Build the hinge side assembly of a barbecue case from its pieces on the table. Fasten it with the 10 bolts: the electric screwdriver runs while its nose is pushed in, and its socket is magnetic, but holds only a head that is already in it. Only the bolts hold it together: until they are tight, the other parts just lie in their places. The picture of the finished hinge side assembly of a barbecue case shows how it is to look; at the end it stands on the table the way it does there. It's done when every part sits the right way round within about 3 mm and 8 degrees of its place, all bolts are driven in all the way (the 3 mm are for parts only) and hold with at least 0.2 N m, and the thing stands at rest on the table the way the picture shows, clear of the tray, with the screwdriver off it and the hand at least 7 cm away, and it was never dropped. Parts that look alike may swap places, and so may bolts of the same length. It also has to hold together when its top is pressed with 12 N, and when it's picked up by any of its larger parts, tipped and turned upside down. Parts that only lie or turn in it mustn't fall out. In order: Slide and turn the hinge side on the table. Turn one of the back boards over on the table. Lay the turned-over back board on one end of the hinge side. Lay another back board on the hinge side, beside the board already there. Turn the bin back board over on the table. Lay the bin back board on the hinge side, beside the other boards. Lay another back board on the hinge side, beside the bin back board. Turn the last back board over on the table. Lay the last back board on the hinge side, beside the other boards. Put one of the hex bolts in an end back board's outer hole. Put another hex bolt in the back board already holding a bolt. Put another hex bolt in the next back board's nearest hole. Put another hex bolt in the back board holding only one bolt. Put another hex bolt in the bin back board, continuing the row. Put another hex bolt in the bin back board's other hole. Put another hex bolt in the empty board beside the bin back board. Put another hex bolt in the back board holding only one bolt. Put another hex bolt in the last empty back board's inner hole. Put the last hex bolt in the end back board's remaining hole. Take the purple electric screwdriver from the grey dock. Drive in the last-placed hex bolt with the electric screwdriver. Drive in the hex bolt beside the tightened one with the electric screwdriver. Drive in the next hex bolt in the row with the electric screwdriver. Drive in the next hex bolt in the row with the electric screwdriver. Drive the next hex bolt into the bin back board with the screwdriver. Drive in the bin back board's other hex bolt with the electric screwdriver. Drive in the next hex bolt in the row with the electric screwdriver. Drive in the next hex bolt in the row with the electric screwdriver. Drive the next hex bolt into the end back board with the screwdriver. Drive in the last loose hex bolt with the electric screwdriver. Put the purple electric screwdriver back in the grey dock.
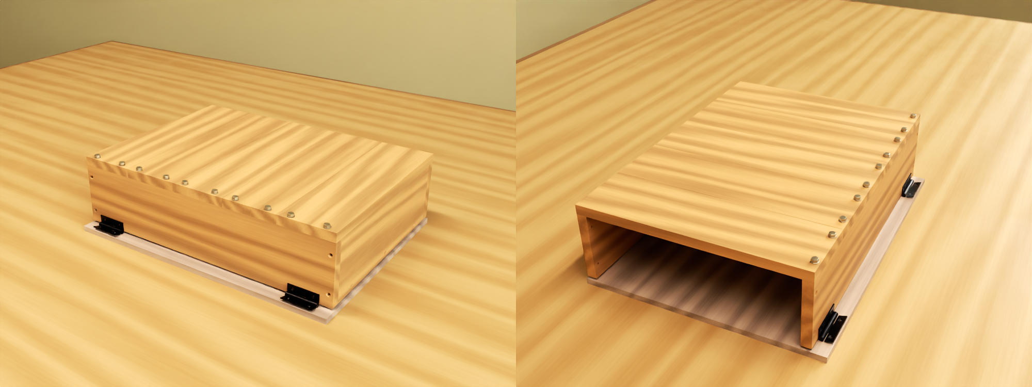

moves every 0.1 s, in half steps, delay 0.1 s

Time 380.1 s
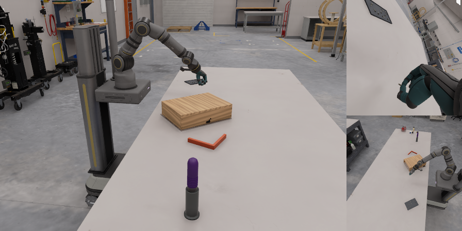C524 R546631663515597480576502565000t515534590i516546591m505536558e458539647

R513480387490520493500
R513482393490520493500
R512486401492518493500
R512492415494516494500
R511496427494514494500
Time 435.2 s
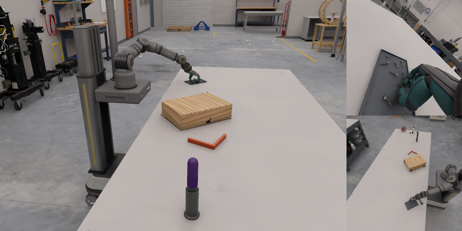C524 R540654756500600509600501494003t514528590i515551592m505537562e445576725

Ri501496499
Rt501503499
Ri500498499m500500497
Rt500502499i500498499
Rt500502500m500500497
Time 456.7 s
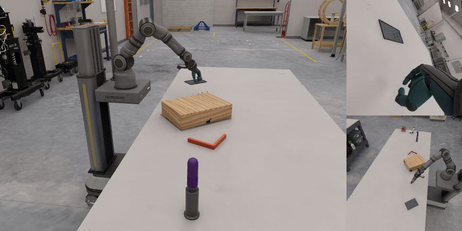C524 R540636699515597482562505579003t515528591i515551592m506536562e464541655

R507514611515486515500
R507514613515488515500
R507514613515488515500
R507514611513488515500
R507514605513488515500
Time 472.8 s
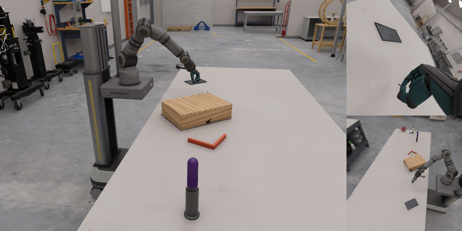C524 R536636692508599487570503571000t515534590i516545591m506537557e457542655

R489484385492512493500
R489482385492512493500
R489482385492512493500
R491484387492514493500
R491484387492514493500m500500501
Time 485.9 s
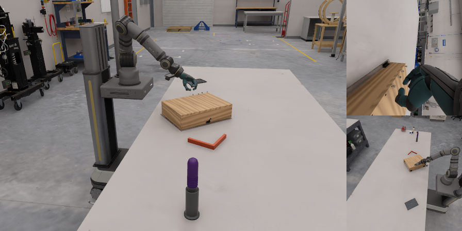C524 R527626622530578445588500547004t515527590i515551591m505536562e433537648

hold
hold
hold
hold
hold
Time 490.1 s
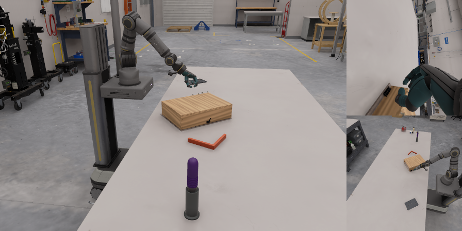C524 R530629648524586455589500546004t515527590i515551591m505536562e440532660

R517514613517500509500
R517512613515502509500
R515514615515502509500
R514514617516500507500
R514514617518500507500
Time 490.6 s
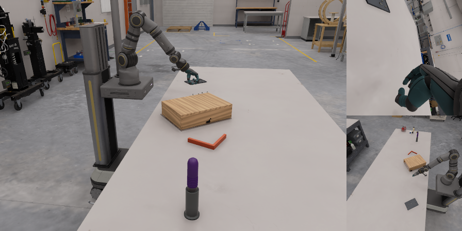C524 R533632674517592466589500545004t515527590i515551591m505536562e448531673

R515514615518500507500
R515514615517500509500
R515514615517500509500
R515514615515500509500
R517512613515502509500
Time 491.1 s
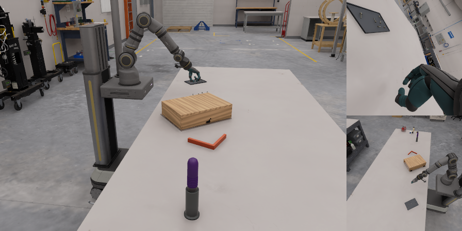C524 R537636700511597478590500544004t515527590i515551591m505536562e455533684

R515512613516502507500
R513512613518500507500
R513512615518500507500
R513512615517500509500
R513512615517502509500
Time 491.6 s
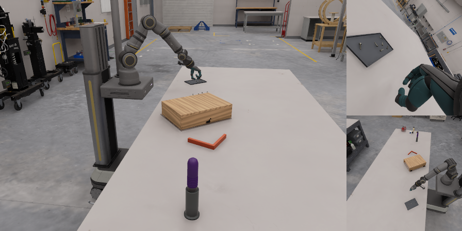C524 R540639726504599491590500543004t515527590i515551591m505536562e461538698

R515514611516502507500e514536563
R513514607516502507500
R511514601516500507500
R510516591516500505500
R509522575512500505500
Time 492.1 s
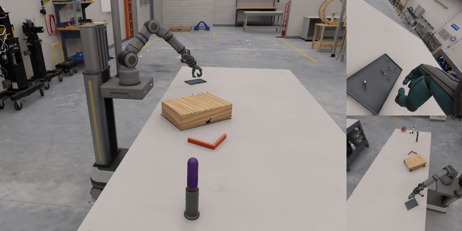C524 R543642752498600503590501543004t515527590i515551591m505536562e464546712

R507530549508500503500
R504534526
R501524508504500500500
hold
hold
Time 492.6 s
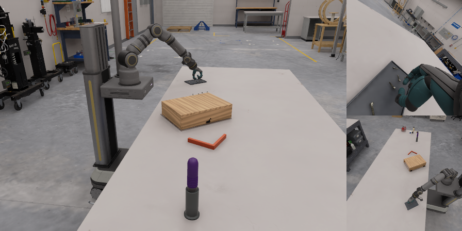C524 R544648761496600508590501543004t515527590i515551591m505536562e468553717

hold
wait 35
R500502502
R493512510
R489520517
R489524517
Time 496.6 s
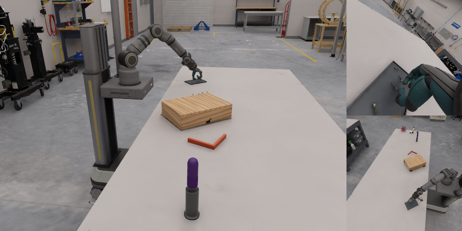C524 R544650762496600508590501543004t515527590i515551591m505536562e469553717

R493520512
R496512504
R498504500
hold
hold
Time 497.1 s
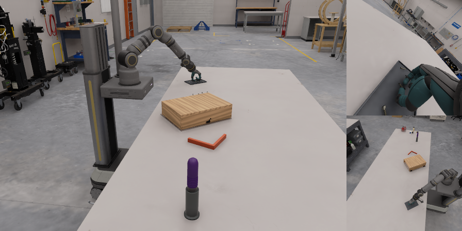C524 R542653764496600508590501543004t515527590i515551591m505536562e469555718

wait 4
R500500498
hold
R500502498
hold
R500502498t500501500
Rt500503499i500498499m500500499
R500502498t500504499i500497499m500500497
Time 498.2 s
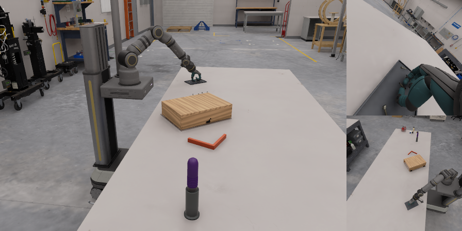C524 R542654764496600508590501543003t515528590i515551591m505536562e470556718

hold
Rt500503499m500500497
R500500500i500498500m501500497
R500502500i500499500
Rt500501500i500498500m500500497
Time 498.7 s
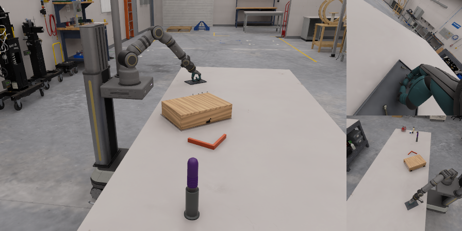C524 R542654764496600508590501543000t515532589i516547590m505536558e470556718

Rt500502500
hold
Rt500502500i500499500m500501498
hold
Ri500498500
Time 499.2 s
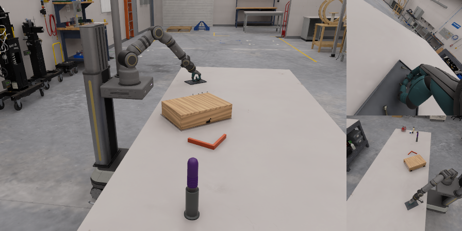C524 R542654764496600508590501543000t515534589i516546590m505537555e470556718

R500500498
Rt500502500
hold
hold
hold
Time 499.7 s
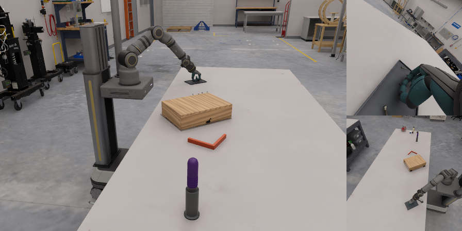C524 R542654764496600508590501543000t515534589i516545590m505537554e470556718

Ri500498499
hold
Re509500489
hold
R500496498i500498500
R500492498
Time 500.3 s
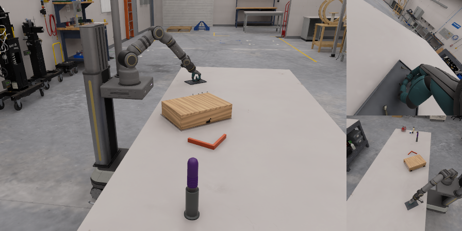C524 R542654764496600508590501543000t515534589i516545590m505537554e471556717

R500486496t500502499
R500480496t500503499i500497499
R500474498
R500472500
R500480500i501497498
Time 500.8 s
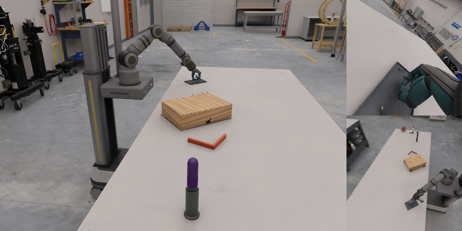C524 R542650764496600508590501543000t515534590i516545591m505537554e470554716

hold
hold
hold
hold
hold
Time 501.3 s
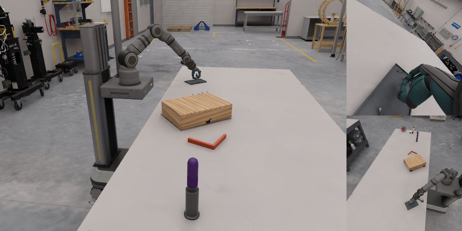C524 R542649764496600508590501543000t515534590i516545591m505537554e468553716

hold
hold
Rt501503498
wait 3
R501498490t500503499i500497499
R496494468498498498500t500502499i500498499m500500501
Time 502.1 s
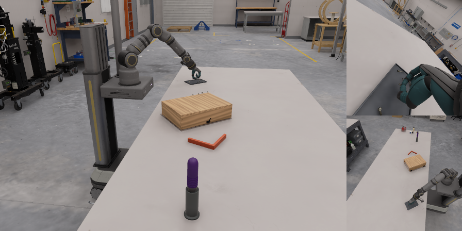C524 R542649764496600508590501543000t515534590i516545591m505537554e468553716

R494490439496498498500
R490484413492496495500m500500502
R489482397492496495500
R487480387490496495500
R488480383492496495500m500500501
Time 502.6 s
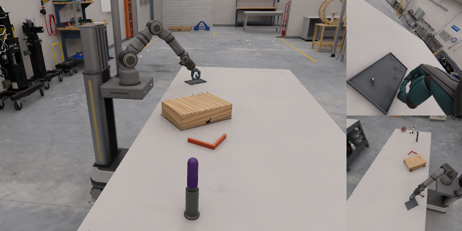C524 R540646748499600504589500545000t515534590i516545591m505537556e468547707

R488480383490496495500
R486480383490496495500i500499499m500500501
R486480383490496495500
R486482383492496497500
R486482381492496497500m500500501
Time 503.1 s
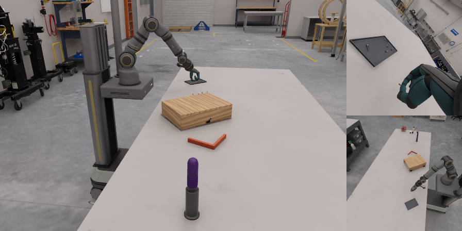C524 R537642722503600496588499547000t515534590i516545591m505537557e465539688

R486482381490496495500
R486482379490496495500
R486482381490496495500
R488480381492496495500
R490480381492498495500
